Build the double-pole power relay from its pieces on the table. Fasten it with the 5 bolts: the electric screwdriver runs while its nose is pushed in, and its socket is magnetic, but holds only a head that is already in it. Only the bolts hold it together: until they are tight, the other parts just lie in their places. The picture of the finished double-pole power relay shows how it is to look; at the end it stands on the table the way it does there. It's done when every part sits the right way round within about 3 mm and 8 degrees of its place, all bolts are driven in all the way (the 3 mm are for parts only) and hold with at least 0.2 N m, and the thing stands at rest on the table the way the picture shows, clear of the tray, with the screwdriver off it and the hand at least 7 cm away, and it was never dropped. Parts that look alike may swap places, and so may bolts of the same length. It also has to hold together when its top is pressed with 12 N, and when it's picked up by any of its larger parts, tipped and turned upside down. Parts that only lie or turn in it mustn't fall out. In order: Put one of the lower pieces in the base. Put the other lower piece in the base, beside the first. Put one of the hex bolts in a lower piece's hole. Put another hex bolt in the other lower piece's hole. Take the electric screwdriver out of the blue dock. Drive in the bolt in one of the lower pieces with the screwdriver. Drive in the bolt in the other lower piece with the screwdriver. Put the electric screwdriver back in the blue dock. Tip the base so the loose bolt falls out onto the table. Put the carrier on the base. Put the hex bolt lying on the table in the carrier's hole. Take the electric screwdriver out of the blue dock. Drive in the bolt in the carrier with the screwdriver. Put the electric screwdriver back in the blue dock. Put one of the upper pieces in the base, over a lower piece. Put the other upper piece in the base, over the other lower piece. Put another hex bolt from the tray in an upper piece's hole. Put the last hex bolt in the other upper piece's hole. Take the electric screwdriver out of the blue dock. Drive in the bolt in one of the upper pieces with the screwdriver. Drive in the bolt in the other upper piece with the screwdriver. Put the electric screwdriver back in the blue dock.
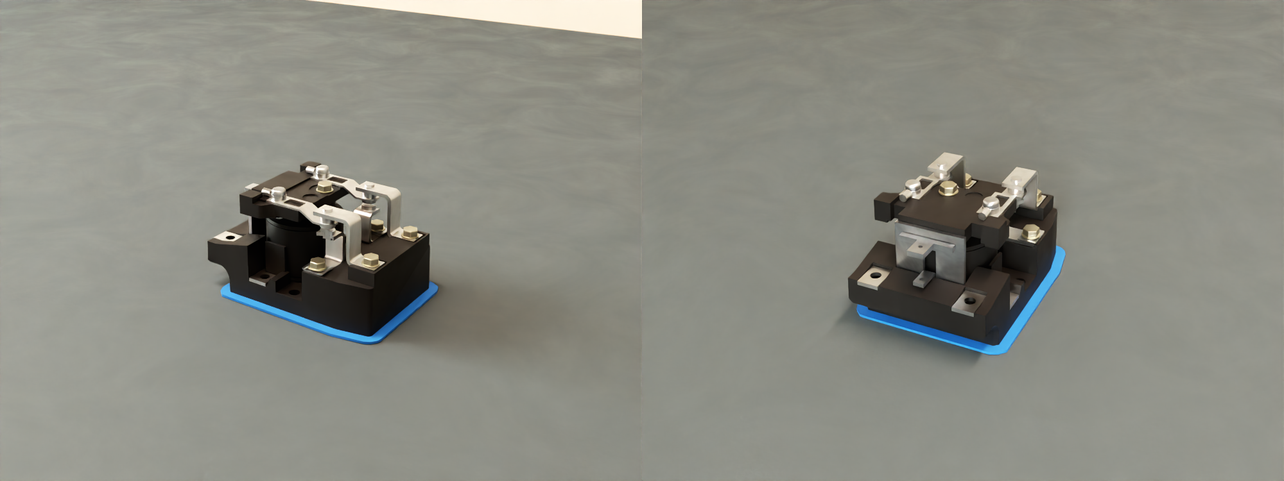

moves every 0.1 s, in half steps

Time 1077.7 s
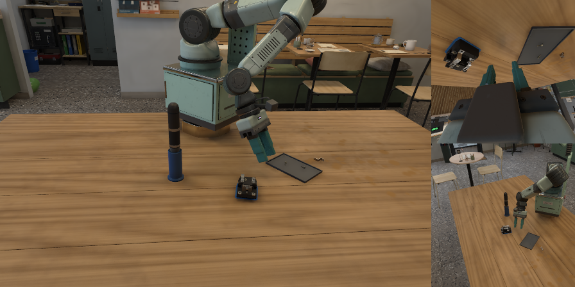C527 R540610447543586473553500585046e564504497

R543500526498430495500
R541502525498432495500e500520488
R542502523499432493500
R544504524501430494500e503526490
R545504522501430494500
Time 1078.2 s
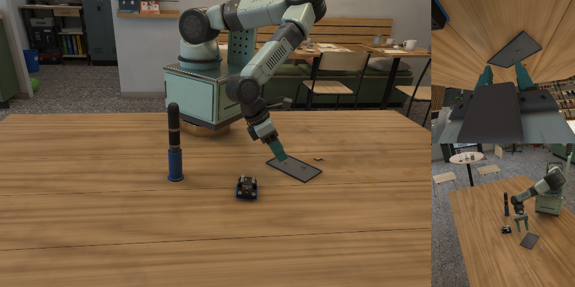C527 R552611454555583505491500600051e564510495

R543506521501430494500e505528496
R541504520504432493500
R542504523503432495500e508528502
R545504522503430495500
R543504521505432496500e510528508
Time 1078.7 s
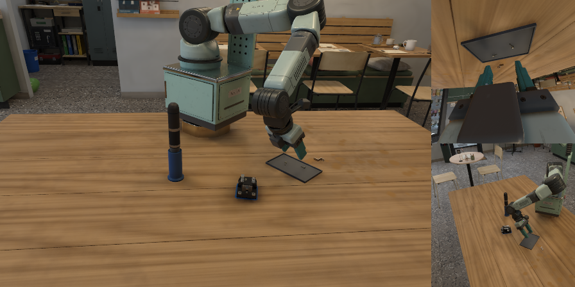C527 R563612460544580541432500573051e566517495

R543504521506432497500
R544506524506432497500e512534511
R544506524506432497500
R544508524505430498500
R542508523505430498500e504524502
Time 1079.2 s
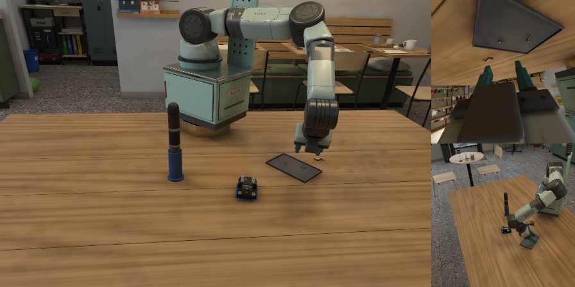C527 R575614466511576564402499517051e568525497

R540510522505430498500
R538508518506432501500
R539510521506432501500e502540501
R535512519506438501500
R530512516504444502500e500538500
